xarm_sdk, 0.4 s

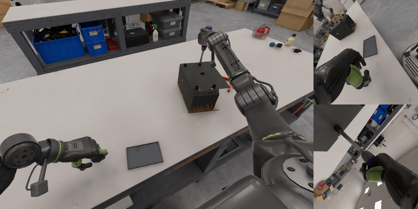R 683 -656 292, 38 -92 -11, 88 39 -25, 0, tips 35 64 103, 20 39 66, 5 37 67, -9 32 64, -23 35 63. L 376 66 93, 0 -4 -100, -10 99 -4, 6, tips 18 -32 107, 18 -62 108, 6 -43 74, -10 -40 66, -21 -39 60. Base. Head -26 46. Camera 94 -36 606, 62 -31 -72, -44 -90 0
right.set_servo_cartesian([682.6, -656.1, 292.4, -113.8, 74.0, 179.3])
right.set_gripper_position(0)
right.move_thumb(34.8, 64.3, 102.5)
right.move_index(19.9, 39.2, 66.3)
right.move_middle(5.5, 37.3, 66.9)
right.move_ring(-9.1, 32.3, 63.8)
right.move_little(-23.5, 34.8, 63.4)
left.set_servo_cartesian([376.1, 66.1, 93.4, -177.7, -0.1, -174.2])
left.set_gripper_position(49)
left.move_thumb(17.7, -32.4, 106.6)
left.move_index(17.8, -62.5, 108.3)
left.move_middle(6.1, -43.4, 73.9)
left.move_ring(-10.0, -40.0, 66.2)
left.move_little(-21.2, -39.0, 59.5)
base.move(0.0, 0.0, 0.0)
head.move(-26.3, 45.9)

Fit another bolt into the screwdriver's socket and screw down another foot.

right.set_servo_cartesian([682.3, -657.1, 286.7, -111.6, 74.0, 181.3])
right.move_thumb(34.2, 65.0, 102.3)
right.move_index(21.2, 47.1, 57.3)
right.move_middle(4.6, 46.3, 57.9)
right.move_ring(-11.0, 42.3, 51.8)
right.move_little(-22.5, 40.8, 45.4)
left.set_servo_cartesian([376.3, 65.7, 93.4, -177.7, -0.1, -174.2])
left.move_thumb(17.7, -32.3, 106.6)
left.move_index(17.2, -62.7, 108.2)
left.move_middle(6.0, -43.6, 74.2)
left.move_ring(-10.0, -40.0, 66.3)
left.move_little(-20.7, -39.0, 58.7)
head.move(-26.1, 46.0)
